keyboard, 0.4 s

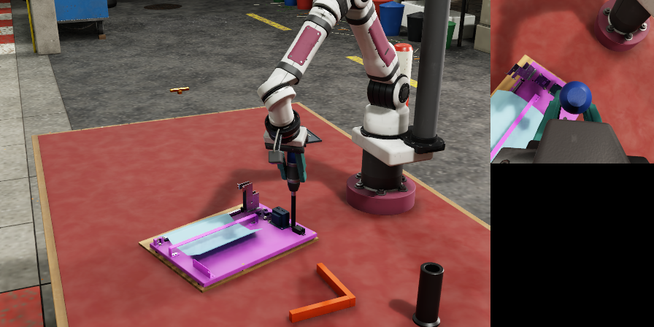R 97 541 1229, 18 88 44, 93 -1 -37, 29. Camera 1456, -1 38 92, 100 2 0

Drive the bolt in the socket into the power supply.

> d2 s1 x29
